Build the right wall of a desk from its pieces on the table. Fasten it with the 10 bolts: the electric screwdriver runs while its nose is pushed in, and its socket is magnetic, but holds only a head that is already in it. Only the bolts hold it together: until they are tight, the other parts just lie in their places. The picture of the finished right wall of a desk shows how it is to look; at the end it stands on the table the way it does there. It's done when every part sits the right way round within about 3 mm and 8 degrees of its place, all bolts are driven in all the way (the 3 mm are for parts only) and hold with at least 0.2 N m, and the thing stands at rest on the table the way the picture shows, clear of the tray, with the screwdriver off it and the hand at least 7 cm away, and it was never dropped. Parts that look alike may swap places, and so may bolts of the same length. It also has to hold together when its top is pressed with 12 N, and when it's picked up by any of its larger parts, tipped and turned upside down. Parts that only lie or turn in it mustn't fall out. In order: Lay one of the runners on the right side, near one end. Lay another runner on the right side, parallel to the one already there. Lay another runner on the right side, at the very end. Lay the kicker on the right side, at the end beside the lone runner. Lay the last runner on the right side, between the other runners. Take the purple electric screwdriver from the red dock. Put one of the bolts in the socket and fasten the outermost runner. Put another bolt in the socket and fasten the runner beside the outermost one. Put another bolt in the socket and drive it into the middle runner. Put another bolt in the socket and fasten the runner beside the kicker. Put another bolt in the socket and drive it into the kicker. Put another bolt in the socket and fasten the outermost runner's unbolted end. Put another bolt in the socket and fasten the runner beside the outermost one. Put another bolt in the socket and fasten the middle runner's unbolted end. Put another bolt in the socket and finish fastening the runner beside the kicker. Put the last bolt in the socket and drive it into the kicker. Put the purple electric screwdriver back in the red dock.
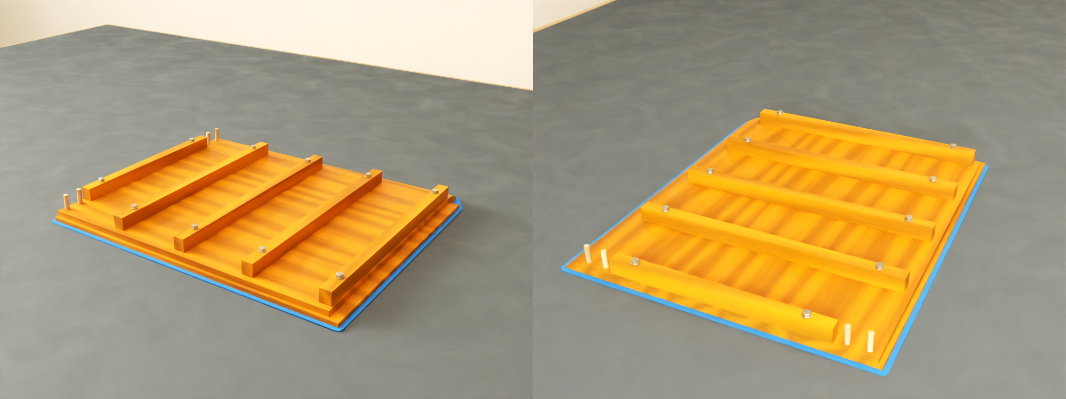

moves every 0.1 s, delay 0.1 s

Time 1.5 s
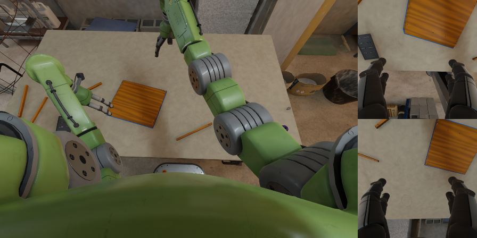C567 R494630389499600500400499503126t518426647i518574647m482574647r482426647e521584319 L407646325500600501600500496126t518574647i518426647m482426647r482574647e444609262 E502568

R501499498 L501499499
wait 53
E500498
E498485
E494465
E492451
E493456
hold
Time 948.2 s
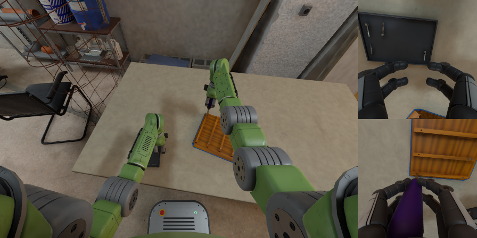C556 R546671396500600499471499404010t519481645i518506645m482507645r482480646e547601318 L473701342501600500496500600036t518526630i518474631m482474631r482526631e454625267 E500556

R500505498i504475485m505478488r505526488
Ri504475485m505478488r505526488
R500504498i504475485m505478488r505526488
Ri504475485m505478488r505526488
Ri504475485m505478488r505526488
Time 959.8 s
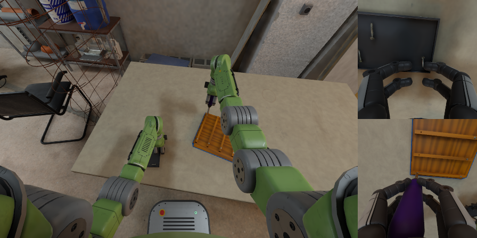C556 R546666396500600499471499404010t519481645i518507645m482507646r482480646e547601317 L472706342501600500497500600018t518518629i518483629m482484629r482517629e454627266 E500556

Ri505475485m505477487r505526488 Lt500498500i500502500m500502500r500498500
Ri505475485m505477487r505526488 Lt500498500i500502500m500502500r500498500
Ri505475485m505477487r505526488 Lt500498500i500502500m500503500r500498500
Ri505475484m505477486r505526488 Lt500498500i500503500r500497500
Ri505475484m505477486r505526488 Lt500498500m500503500
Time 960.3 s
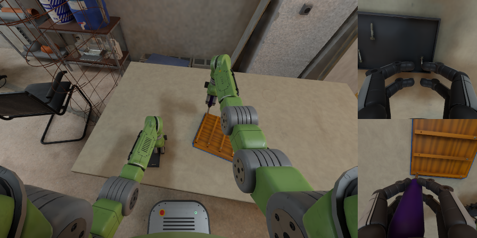C556 R546666396500600499471499404010t519481645i518506645m482507646r482480646e547601317 L472706341501600500497500600012t518515629i518487628m482487628r482513628e454627266 E500556

Ri505475485m505477487r505526488 Lt500498500i500503500r500498500
Ri505475485m505477487r505526488 L500500499t500498500m500502500r500498500
Ri505475484m505477486r505526488 L500501499t500498500i500502500m500502500r500498500
Ri505475484m505477486r505526488 L500502499t500500501i500497502m500497502r500502502
Ri505475484m505477486r505526488 L500503499t500501502
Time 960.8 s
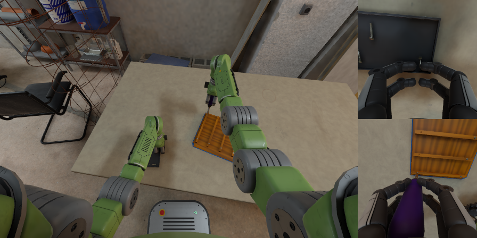C556 R546666396500600499471499404010t519481645i518506645m482507645r482480646e547601317 L472707342501600500497500600005t518512629i518490628m482490628r482510628e454627267 E500556

Ri505475485m505477487r505526488 Lt500502503i500497502m500497502
Ri505475485m505477487r505526488 L499502498t500501503i500499501m500500501r500500501
Ri505475484m505477486r505526488 L499501498t500497502i500503501m500504500r500496500
Ri505475484m505477486r505526488 Lt500496501i500504501m500505500
Ri505475484m505477486r505526488 Lt500496501m500505500r500495500
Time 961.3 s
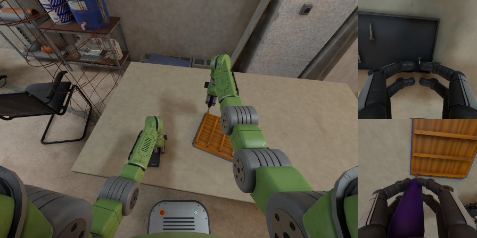C556 R546666396500600499471499404010t519481645i518506645m482507645r482480646e547601317 L472706342501600501497499600004t518509630i518489630m482489630r482511630e454627267 E500556

Ri505475484m505477486r505526488 Lt500497501i500504501m500505501r500495501
Ri505475484m505477486r505526488 Lt500497501i500504501m500504500r500495500
Ri505475484m505477486r505526488 L500502498t500501500i500500501m500501499r500499499
Ri505475484m505477486r505526488 Lt500500499i500503498m500503497r500497497
Ri505475484m505477486r505526488 Lt500499498i500504497m500505496r500496496e499526498
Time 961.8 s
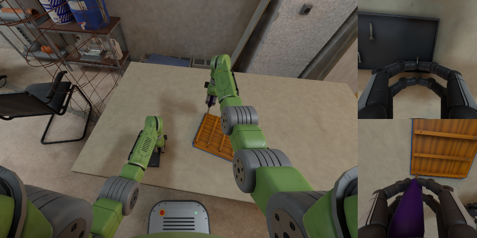C556 R546666396500600499471499404010t519481645i518506645m482507645r482480646e547601318 L472706342501600500497500600000t518507630i518493630m482493631r482507631e454627267 E500556

Ri505475484m505477486r505526488e500498502 Lt500497499r500495497
Ri505475484m505477486r505526488 Le500512500
Ri505475484m505477486r505526488
Ri505475485m505477487r505526488 Lt500498499
Ri505475484m505477486r505526488
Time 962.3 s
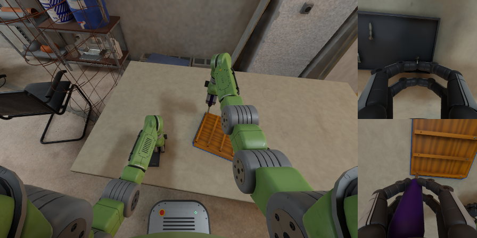C556 R546664396500600499471499404010t519481645i518506645m482507645r482480646e547599317 L472705342501600500497500600000t519506630i518492629m482494630r482506630e454631266 E500556

Ri505475484m505477486r505526488
Ri505475484m505477486r505526488
Ri505475484m505477486r505526488
Ri505475484m505477486r505526488
Ri505475484m505477486r505526488
Ri505475484m505477486r505526488 Li500504499
Ri505475484m505477486r505526488
Ri505475484m505477486r505526488
Ri505475484m505477486r505526488
Ri505475484m505477486r505526488
Ri505475484m505477486r505526488
Ri505475484m505477486r505526488
Ri505475484m505477486r505526488
Ri505475484m505477486r505526488
Ri505475484m505477486r505526488
Ri505475484m505477486r505526488
Ri505475484m505477486r505526488
Ri505475484m505477486r505526488
Ri505475484m505477486r505526488
Ri505475484m505477486r505526488
Ri505475485m505477486r505526488
Ri505475485m505477486r505526488
Ri505475484m505477486r505526488
R500492499i505475484m505477486r505526488 L499499498
R500485499i505475484m505477486r505526488 L500497498
R500486499i505475485m505477486r505526488 L500492499500502500500
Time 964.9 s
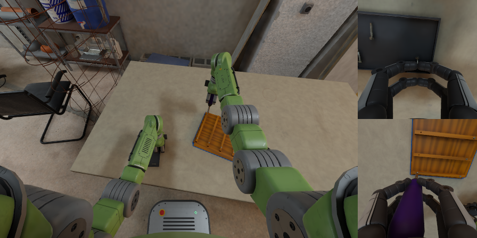C556 R546662396499600499471499404010t519481645i518506645m482507645r482480646e547599317 L472704342501600500497500600000t519507630i518493630m482494630r482506630e454631266 E500556

Ri505475485m505477486r505526488 L500486498500505500500
R500497498i505475485m505477486r505526488 L500481497500509500500i500504498
Ri505475484m505477486r505526488 L500477497500514500500
Ri505475484m505477486r505526488 L501476496500517500500
Ri505475485m505477486r505526488 L500476496500518500500
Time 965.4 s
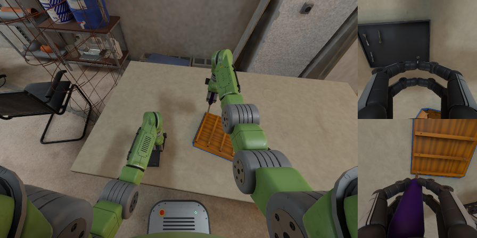C556 R547660396500600499471499404010t519481645i518506645m482507645r482480646e547598317 L472696341501600500513500599000t519506630i518493630m482494630r482506630e454629265 E500556

Ri505475485m505477486r505526488 L501476495499518500500
Ri505475485m505477486r505526488 L501476495499518500500
Ri505475485m505477486r505526488 L502480496499518500500
Ri505475485m505477486r505526488 L502484498500518500500
Ri505475485m505477486r505526488 L502488499500518500500
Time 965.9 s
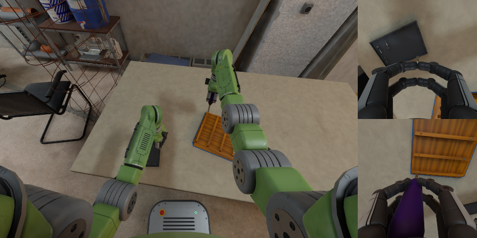C556 R547660396500600499471499404010t519481645i518506645m482507645r482480646e547598317 L473685339501600499545500589000t519506630i518493630m482494630r482506630e454625264 E500556

Ri505475485m505477486r505526488 L502492499500518500500
Ri505475485m505477486r505526488 L502496498500518500500
Ri505475485m505477486r505526488 L502499498500517500500
Ri505475485m505477486r505526488 L502499499500517500500
Ri505475485m505477486r505526488 L502498500500518500500
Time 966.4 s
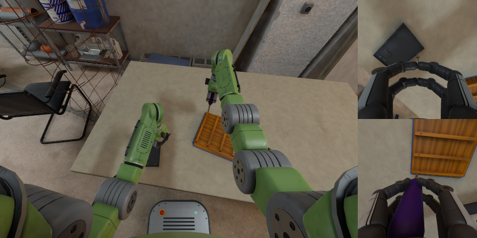C556 R547660396500600499471499404010t519481645i518506645m482507645r482480646e547598317 L474682339501600499571500571000t519506630i518493630m482494630r482506630e454622264 E500556

Ri505475485m505477486r505526488 L502499500500518501500
Ri505475485m505477486r505526488 L502500499501517501500
Ri505475485m505477486r505526488 L503500500504513502500
Ri505475485m505477486r505526488 L505501501506508503500
Ri505475485m505477486r505526488 L505502501509504505500
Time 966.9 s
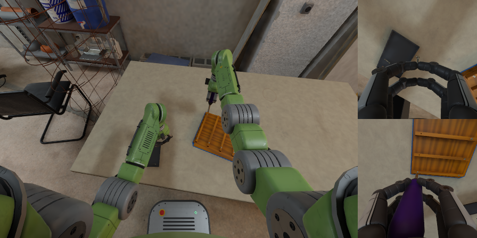C556 R547660396500600499471499404010t519481645i518506645m482507645r482480646e547598317 L476682340498600502588501548000t519506630i518493630m482494630r482506630e455621264 E500556

Ri505475485m505477486r506526488 L505503502512502506500
Ri505475485m505477486r506526488 L506503502514500507500
R499497498i505475485m505477486r506526488 L507503502515500508500
R492494493500497500500i505475485m505477486r506526488 L507504502516500508500
R482491487500494500500i505475485m505477486r506526488 L506505503516500508500
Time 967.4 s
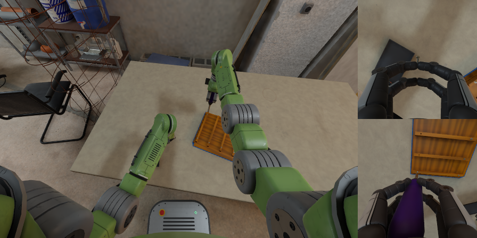C556 R546660396500600499471499404010t519481645i518506645m482507645r482480646e547598317 L479684342486596524589501546000t519506630i518493630m482494630r482506630e454625257 E500556

R473488482499492500500i505475485m505477486r506526488 L505505503516500508500
R469486480499491500500i505475485m505477486r506526488 L505503503516500508500
R467486479499490500500i505475485m505477486r506526488 L504503503516500508500
R467486477499490500500i505475485m505477486r506526488 L504503504515500508500
R467486477498490500500i505475485m505477486r506526488 L504504504515500508500
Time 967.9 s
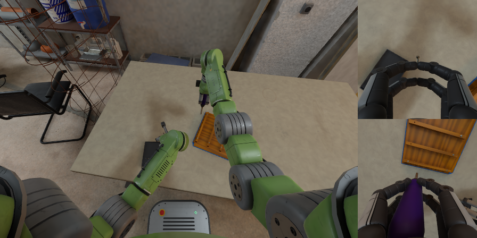C556 R532655387500600498486498401010t519481645i518506645m482507645r482480646e541601311 L482685345473582550589501546000t519506630i518493630m482494630r482506630e453629252 E500556

R467487478498490500500i505475485m505477486r506526488 L504504504516500508500
R467488478499490500500i505475485m505477486r506526488 L504504503516500508500
R467488477499489500500i505475485m505477486r506526488 L503504503515501508500
R467488477498489500500i505475485m505477486r506526488 L502503503515501508500
R467488477498490500500i505475485m505477486r506526488 L501503503515500508500
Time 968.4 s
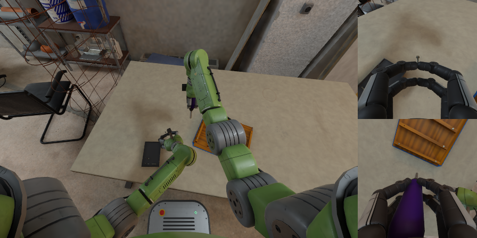C556 R515649376500600496505496400010t519481645i518506645m482507645r482480646e534602303 L483687349462561570589502546000t519506630i518493630m482494630r482506630e453633250 E500556

R467488477498490500500i505475485m505477486r506526488 L501503504516500508500
R468488478499490500500i505475485m505477486r506526488 L500503504516500508500
R468487479499490500500i505475485m505477486r506526488 L500503503515500508500
R469488479498490500500i505475485m505477486r506526488 L500502502515500508500
R470488479498491501500i505475485m505477486r506526488 L499501502515500508500
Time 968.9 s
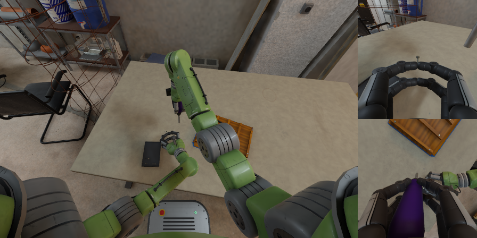C556 R497643365501600494522494403010t519481645i518506645m482507645r482480646e527599298 L484688351455534583588502547000t519506630i518493630m482494630r482506630e456637252 E500556

R470491480499492501500i505475485m505477486r506526488 L498501503514501507500
R474497482i505475485m505477486r506526488 L499501502512501506500
R479504483500498500500i505475485m505477486r506526488 L499501501510500505500
R486508487i505475485m505477486r506526488 L500500500506500503500
R491509493i505475485m505477486r506526488 L500500500503500502500
